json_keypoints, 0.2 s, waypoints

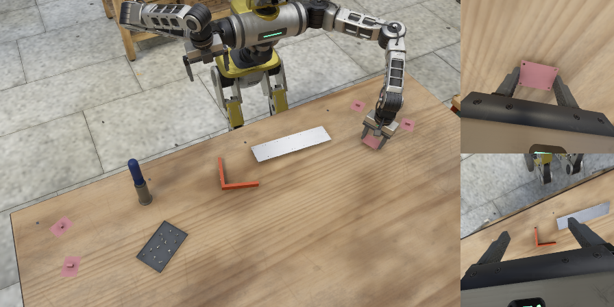R 268 -303 1078, -3 13 -99, 7 99 12, 110. L 528 260 778, 0 0 -100, -89 -46 0, 62. Base. Camera 1164 -569 1876, -56 21 -80, 35 94 0
{"right": {"points": [271.6, -317.9, 1196.8, 263.0, -367.0, 1069.8, 272.3, -238.4, 1085.9]}, "left": {"points": [527.4, 260.7, 898.0, 491.2, 241.9, 778.0, 563.8, 279.0, 778.0]}, "base": [0.0, 0.0, 0.000]}

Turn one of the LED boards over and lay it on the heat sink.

{"right": {"points": [273.2, -330.4, 1186.7, 259.1, -365.5, 1055.5, 275.4, -239.8, 1084.6]}, "left": {"points": [527.4, 260.8, 898.2, 493.7, 243.3, 778.2, 561.3, 277.9, 778.2]}}
